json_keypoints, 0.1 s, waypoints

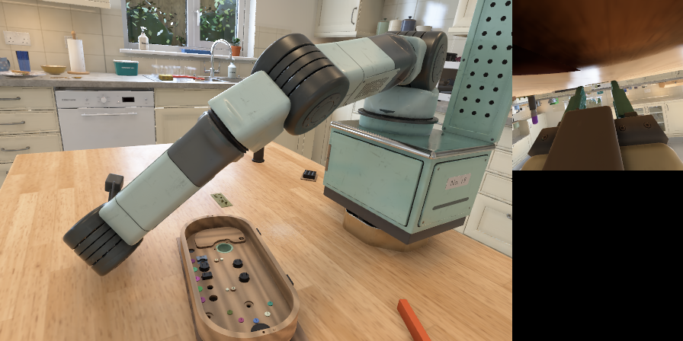R 579 -181 18, -8 -86 -50, 100 -9 0, 49. Camera 606 414 370, -47 -81 -35, -87 48 7
{"arm": {"points": [587.6, -76.7, 77.7, 544.3, -177.5, 18.2, 612.7, -183.5, 18.1]}}

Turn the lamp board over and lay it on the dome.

{"arm": {"points": [588.0, -76.9, 76.1, 545.5, -177.7, 16.6, 611.7, -183.8, 16.7]}}
